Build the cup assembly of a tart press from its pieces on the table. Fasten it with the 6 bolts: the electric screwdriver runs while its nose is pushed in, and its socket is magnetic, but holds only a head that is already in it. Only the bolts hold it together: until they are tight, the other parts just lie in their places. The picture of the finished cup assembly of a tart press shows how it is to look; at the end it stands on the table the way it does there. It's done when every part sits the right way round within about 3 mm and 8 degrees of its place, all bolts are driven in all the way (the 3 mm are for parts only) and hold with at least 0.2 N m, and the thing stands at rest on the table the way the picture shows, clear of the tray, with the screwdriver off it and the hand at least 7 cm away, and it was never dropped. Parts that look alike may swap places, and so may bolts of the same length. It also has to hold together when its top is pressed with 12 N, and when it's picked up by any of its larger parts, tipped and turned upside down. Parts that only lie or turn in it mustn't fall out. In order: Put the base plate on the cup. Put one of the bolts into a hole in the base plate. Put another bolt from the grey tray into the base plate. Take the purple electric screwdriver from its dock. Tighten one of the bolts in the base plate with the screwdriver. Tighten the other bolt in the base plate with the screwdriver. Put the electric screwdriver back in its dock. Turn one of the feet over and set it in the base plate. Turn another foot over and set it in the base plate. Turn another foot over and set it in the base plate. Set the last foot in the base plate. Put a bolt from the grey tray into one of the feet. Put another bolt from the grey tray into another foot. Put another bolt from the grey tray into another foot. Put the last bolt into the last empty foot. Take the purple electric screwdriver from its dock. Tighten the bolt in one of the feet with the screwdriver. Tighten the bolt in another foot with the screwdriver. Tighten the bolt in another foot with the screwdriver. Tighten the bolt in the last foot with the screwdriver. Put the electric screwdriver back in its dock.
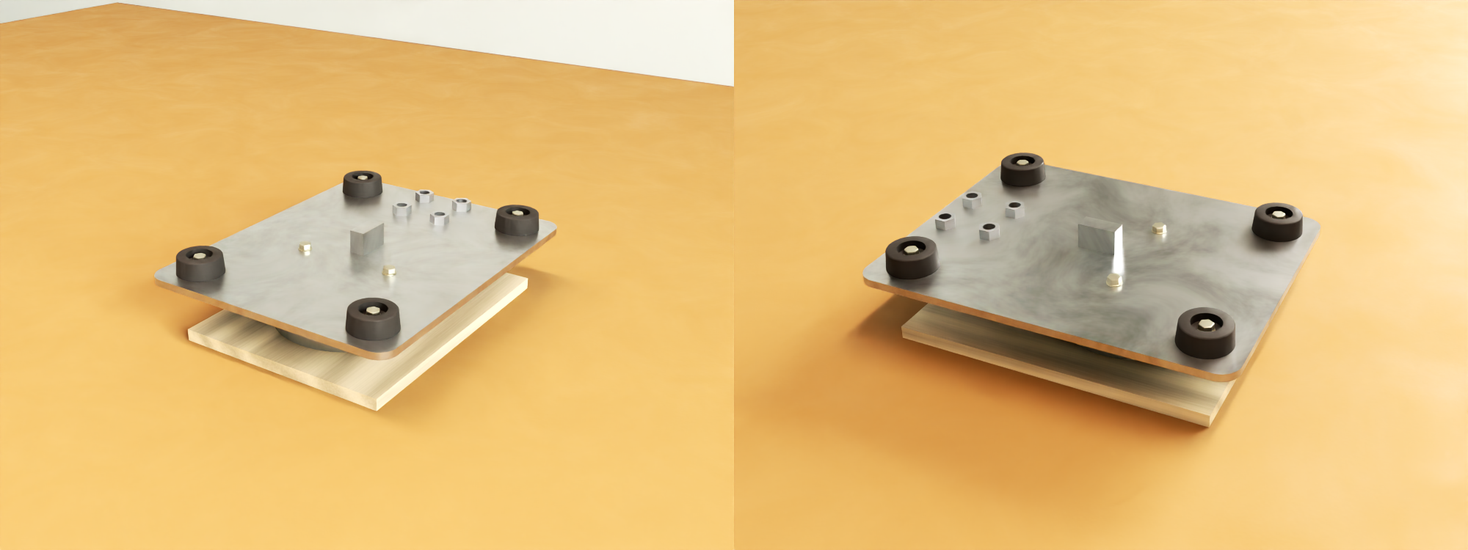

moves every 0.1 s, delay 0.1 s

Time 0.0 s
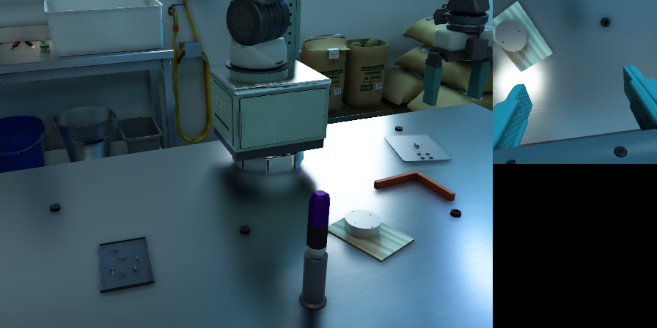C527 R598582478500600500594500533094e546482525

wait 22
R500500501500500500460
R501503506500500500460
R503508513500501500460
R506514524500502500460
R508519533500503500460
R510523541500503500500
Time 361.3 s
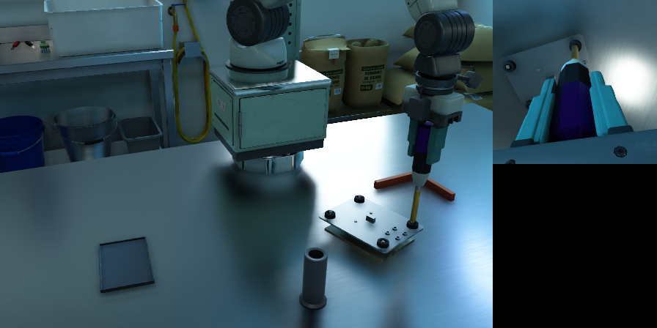C527 R582606463500600500555500417032e556493517

R502499499
hold
hold
hold
hold
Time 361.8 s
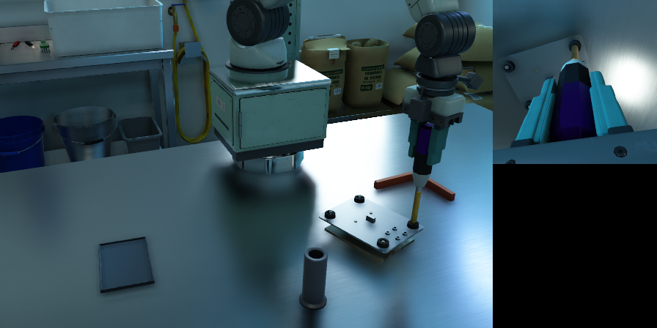C527 R583606462500600500555500416032e556493517

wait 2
R500501500
R500504500
R500505500
R500506500
R500504500
hold
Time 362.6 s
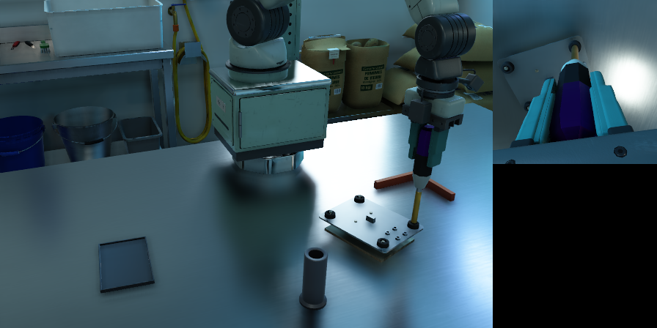C527 R583607462501600500555500417032e556493516

hold
R499504501
R499505501
hold
hold
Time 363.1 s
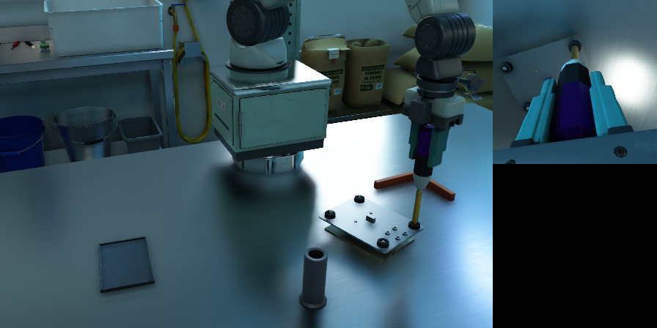C527 R583607462501600500555499417032e556493516

hold
hold
hold
hold
hold
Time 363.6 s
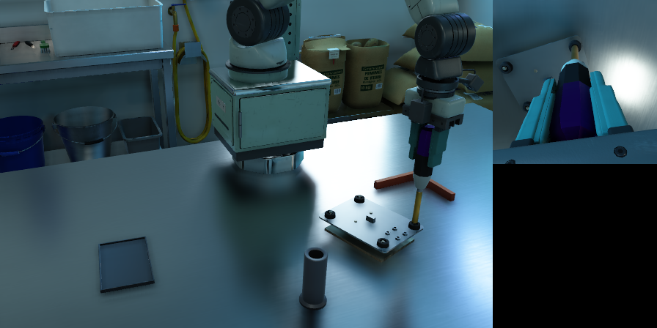C527 R583607462501600500555499417032e556493516

hold
hold
hold
hold
hold
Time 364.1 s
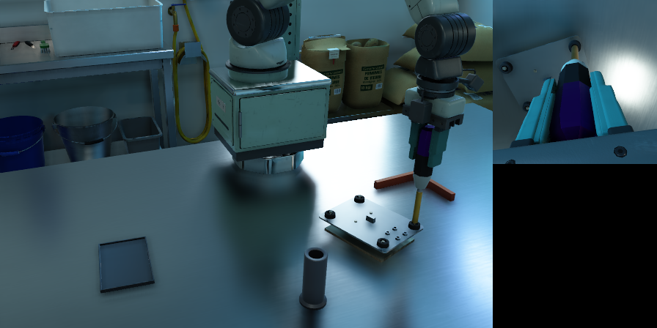C527 R583607462501600500555499417032e556493516

hold
hold
hold
hold
R499504502
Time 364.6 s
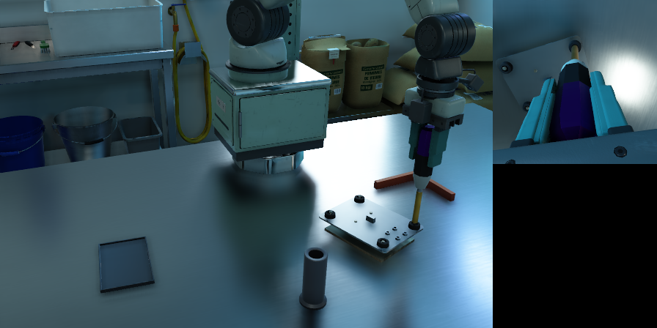C527 R583607462501600500555499417032e556493516

R499500502
R499496502
hold
R500499500
hold
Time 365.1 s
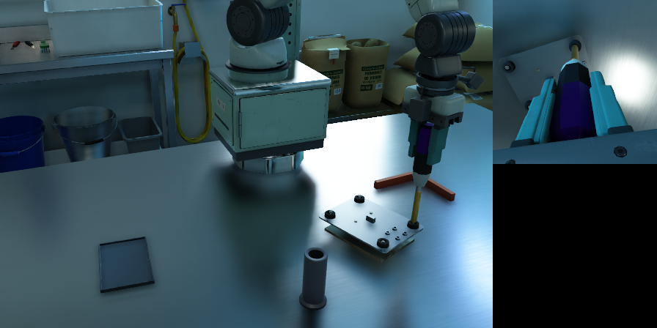C527 R583606462500600500555500416032e556493517

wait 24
R500500500
hold
R500500500
hold
hold
hold
R499500501
hold
R499500500
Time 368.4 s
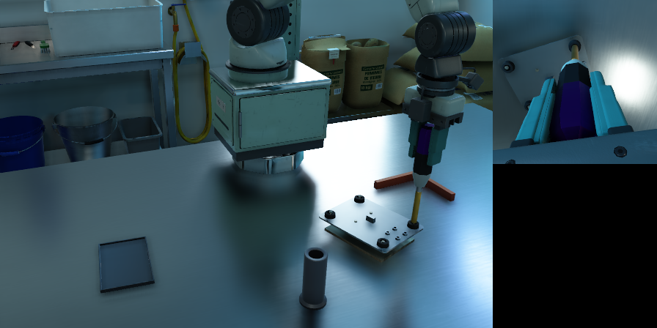C527 R583606462500600500555500416032e556493517

R500500499
R500500498
hold
R501500499
R502499500
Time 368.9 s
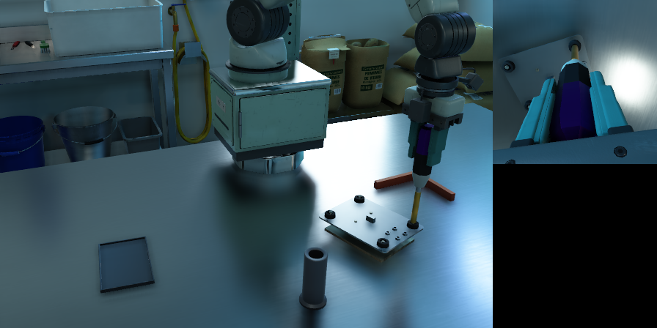C527 R583606462500600501555501417032e556493516

R502500501
hold
R500500502
hold
R499500501
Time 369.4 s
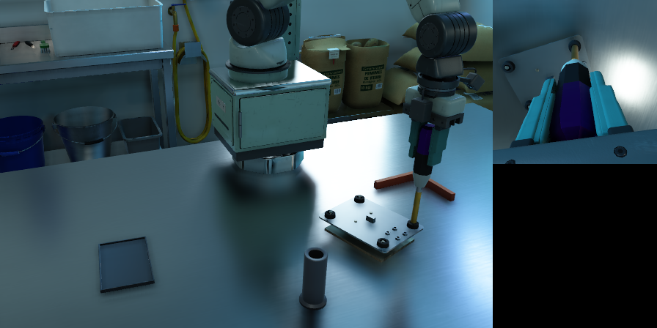C527 R583606462500600500555500416032e556493517

R498500500
R498500499
R499500498
R500499498
R501500498
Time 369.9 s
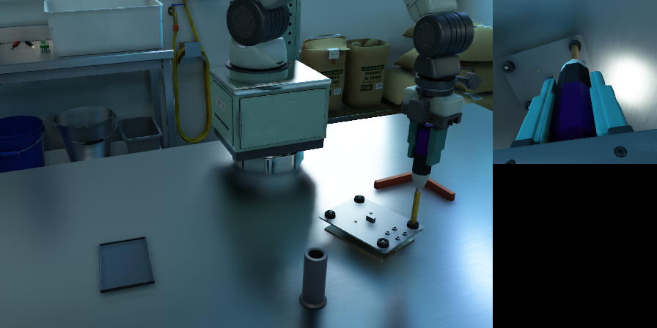C527 R583606462501600501555500417032e556493516

R502500498
R502500500
R500500501
hold
hold
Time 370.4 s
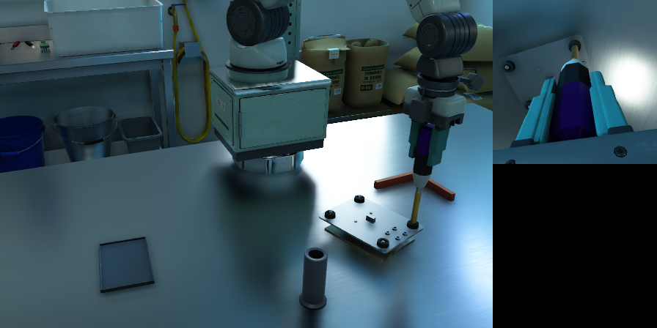C527 R583606462500600501555500417032e556493517

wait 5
R500501500
R500503500
hold
R500503500
R500503500
R500504500
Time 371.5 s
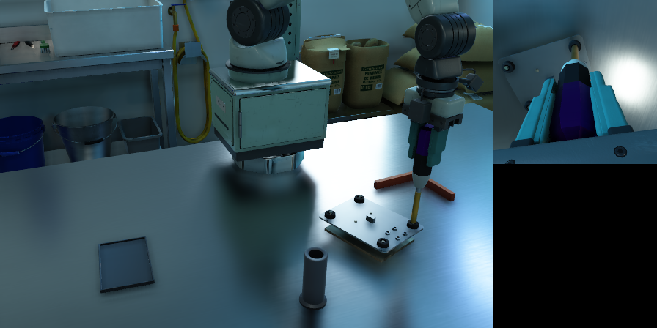C527 R583607462500600500555500417032e556493516

hold
hold
R500503500
R500504500
hold
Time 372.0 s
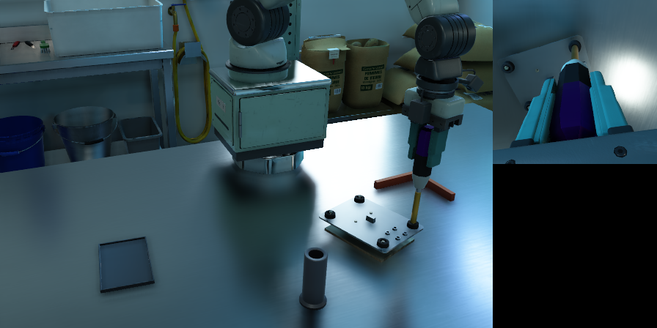C527 R583607462500600501555500417032e556494516

hold
R500504500
hold
hold
hold
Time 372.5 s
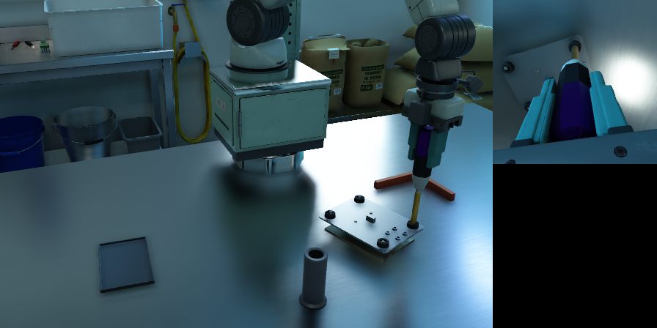C527 R583607462500600501555500417032e556494516

R500504500
hold
hold
R500504501
hold
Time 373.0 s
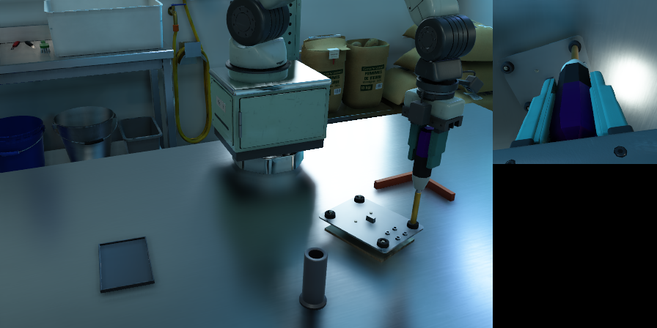C527 R583608462500600501555501417032e557494516

hold
hold
hold
hold
hold
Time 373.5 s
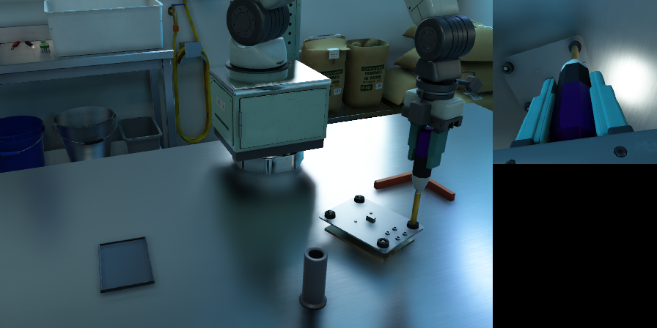C527 R583608462500600500555500417032e557494516

R500504500
hold
hold
hold
R500504500
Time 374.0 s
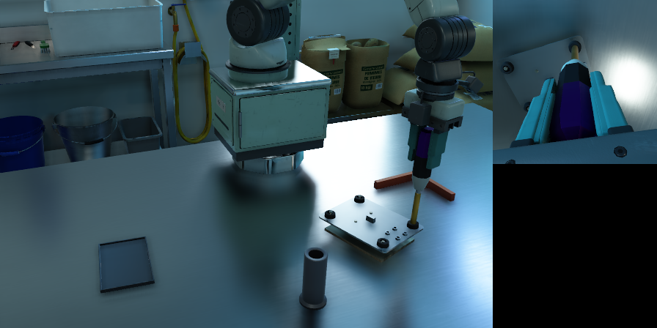C527 R583608462500600500555500417032e557494516

hold
R500504500
hold
hold
R500504500
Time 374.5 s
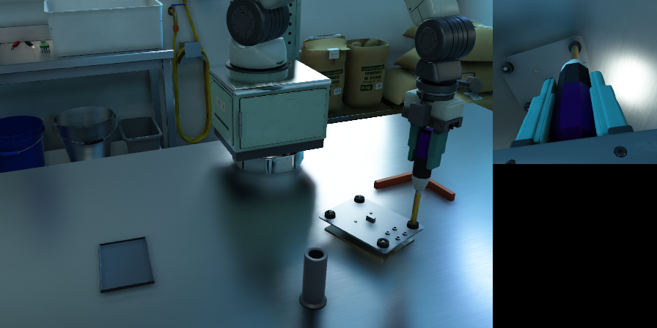C527 R583608462500600501555501417032e557494516

hold
hold
R500504501
hold
R500504500
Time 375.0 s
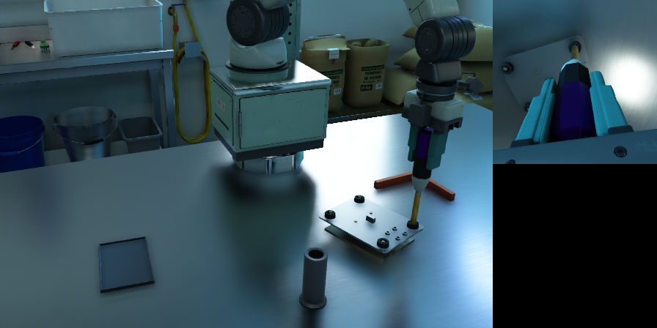C527 R583608462500600500555500417032e557494516

R500504500
hold
hold
hold
R500504500
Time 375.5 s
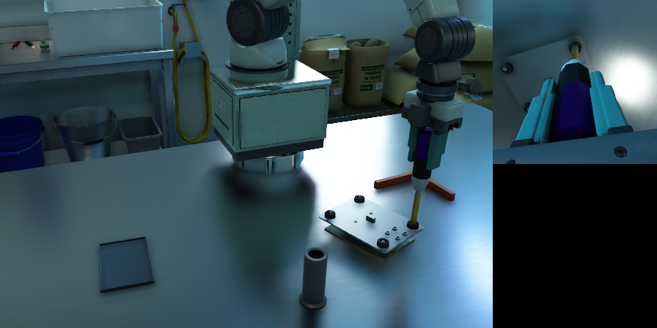C527 R583608462500600500555500417032e557494516

hold
hold
R500504500
hold
hold
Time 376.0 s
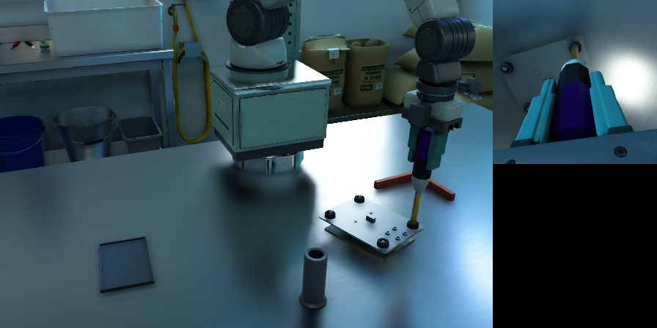C527 R583609462500600501555501417032e557494516

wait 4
R500501500
R500496501
R500491501
R500489501
R499484501500499500500
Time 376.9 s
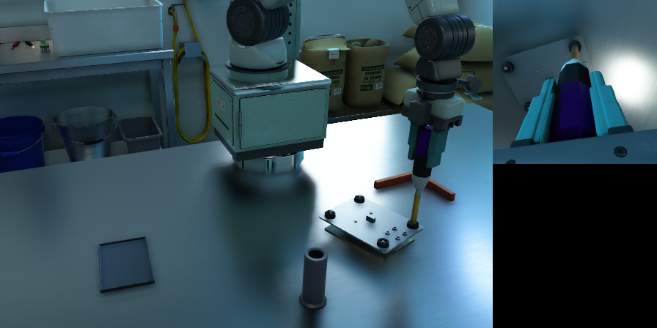C527 R583607462500600500555500416032e556493517

R497484503500497500500
R492486510500493500500
R485487519500487500500
R477491529500482500500
R471495535500478500500
